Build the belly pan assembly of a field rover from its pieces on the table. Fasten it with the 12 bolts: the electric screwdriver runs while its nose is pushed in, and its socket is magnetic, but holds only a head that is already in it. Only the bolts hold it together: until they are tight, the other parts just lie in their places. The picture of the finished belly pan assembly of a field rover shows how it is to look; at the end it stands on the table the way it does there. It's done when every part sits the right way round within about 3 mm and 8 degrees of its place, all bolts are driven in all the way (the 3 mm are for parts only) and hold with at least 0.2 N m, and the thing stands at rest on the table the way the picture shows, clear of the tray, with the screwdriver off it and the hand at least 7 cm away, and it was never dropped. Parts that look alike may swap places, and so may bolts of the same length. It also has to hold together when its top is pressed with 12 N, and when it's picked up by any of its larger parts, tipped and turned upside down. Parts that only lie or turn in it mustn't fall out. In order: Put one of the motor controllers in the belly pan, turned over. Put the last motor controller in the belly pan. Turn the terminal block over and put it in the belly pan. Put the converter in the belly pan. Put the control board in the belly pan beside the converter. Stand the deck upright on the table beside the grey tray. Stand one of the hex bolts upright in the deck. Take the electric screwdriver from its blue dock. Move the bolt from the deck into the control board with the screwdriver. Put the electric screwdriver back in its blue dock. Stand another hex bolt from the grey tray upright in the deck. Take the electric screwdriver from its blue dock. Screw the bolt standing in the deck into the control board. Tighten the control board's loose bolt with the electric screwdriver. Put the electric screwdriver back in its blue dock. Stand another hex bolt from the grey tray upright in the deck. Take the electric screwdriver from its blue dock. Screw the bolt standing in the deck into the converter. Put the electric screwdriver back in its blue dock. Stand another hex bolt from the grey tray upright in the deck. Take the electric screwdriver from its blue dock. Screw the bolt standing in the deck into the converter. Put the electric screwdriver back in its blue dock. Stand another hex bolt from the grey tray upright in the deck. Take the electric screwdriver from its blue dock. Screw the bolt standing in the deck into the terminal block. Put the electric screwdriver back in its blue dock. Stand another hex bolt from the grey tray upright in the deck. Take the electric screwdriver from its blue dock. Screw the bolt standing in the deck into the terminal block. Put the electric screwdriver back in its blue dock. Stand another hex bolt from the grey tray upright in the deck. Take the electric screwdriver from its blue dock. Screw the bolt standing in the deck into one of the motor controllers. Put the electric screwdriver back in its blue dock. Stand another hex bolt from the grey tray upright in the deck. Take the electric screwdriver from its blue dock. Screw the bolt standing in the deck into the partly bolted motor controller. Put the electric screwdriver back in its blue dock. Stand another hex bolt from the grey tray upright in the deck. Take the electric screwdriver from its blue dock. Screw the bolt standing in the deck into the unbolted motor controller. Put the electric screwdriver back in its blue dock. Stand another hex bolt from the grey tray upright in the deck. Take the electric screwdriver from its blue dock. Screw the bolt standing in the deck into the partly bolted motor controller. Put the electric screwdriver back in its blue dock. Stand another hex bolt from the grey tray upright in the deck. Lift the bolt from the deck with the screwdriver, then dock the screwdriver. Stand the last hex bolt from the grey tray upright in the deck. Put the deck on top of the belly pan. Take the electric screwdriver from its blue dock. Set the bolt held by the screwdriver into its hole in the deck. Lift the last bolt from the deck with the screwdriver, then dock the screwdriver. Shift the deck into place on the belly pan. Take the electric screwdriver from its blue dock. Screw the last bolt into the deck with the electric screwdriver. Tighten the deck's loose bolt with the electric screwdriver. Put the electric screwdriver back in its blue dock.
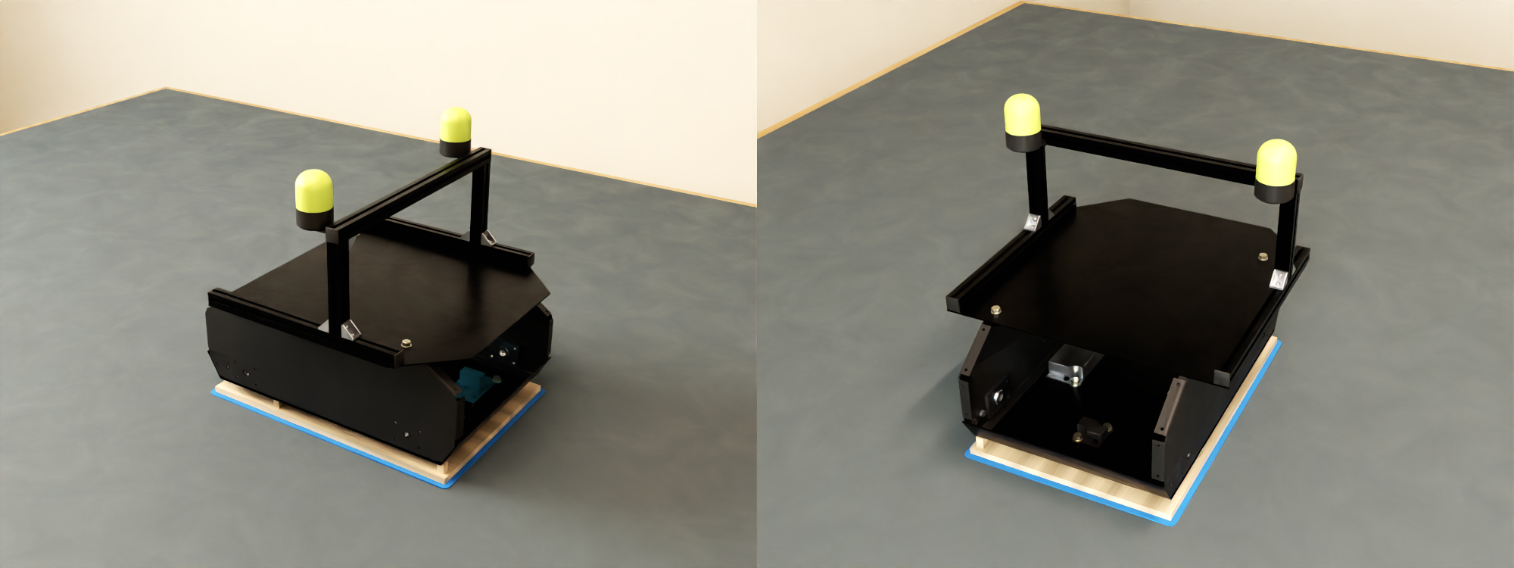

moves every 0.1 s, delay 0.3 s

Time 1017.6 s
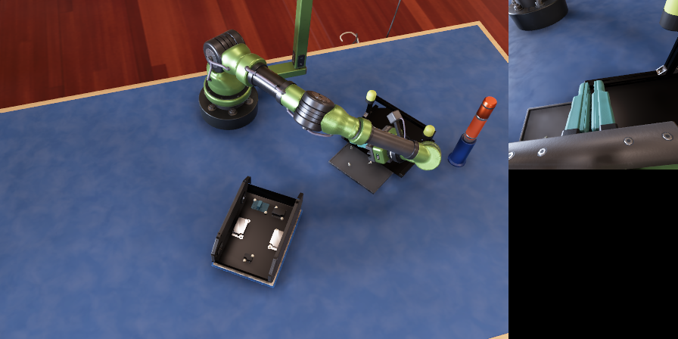C555 R566765463434544561568500573006e533709436

hold
R500498500
R500496500
R500492500
R500489500500500500509
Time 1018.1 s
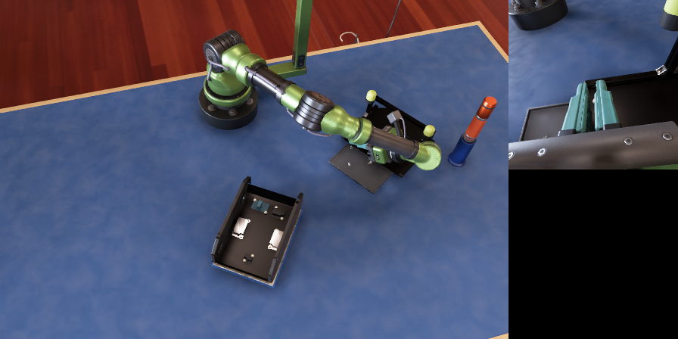C555 R566765463434544561568500573011e533709436

R500488500
R500490499500500500523
R500493499
hold
R500499500
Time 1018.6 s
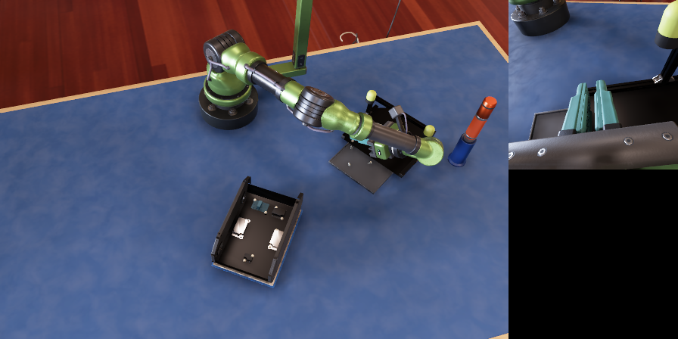C555 R566760463434544561568500573015e532706436

hold
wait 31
R500498500
R499492501499499499500e500489503
R499484501498499498504
R500473501496498496500
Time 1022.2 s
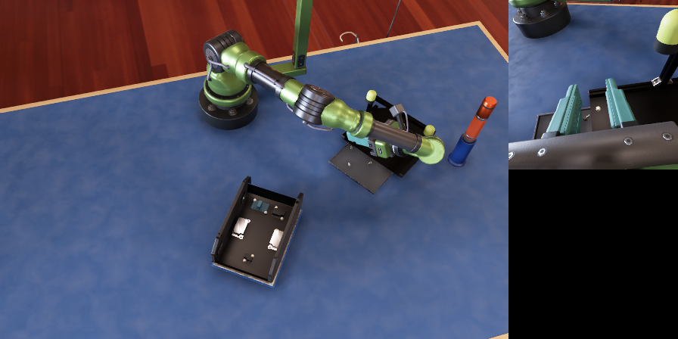C555 R566758462434544561568500573034e532704437

R502464501494497494500
R503459501492497491500
R505457500492496490500
R507457500491495489500
R510458500490495487500
